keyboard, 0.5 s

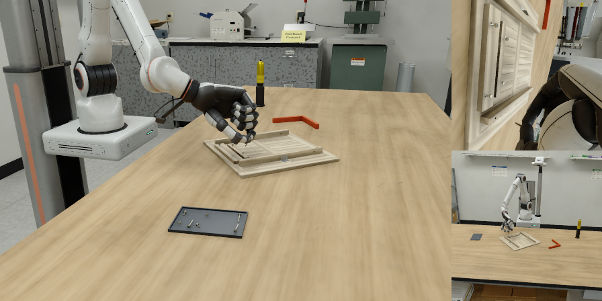R 62 325 959, 62 60 -50, 60 4 80, 0, tips 24 57 154, 27 74 156, 10 62 97, -14 58 87, -30 57 79. Base. Camera 1167, 0 34 94, 100 1 0

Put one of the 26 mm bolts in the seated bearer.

> a3 f27 middle -1 0 1
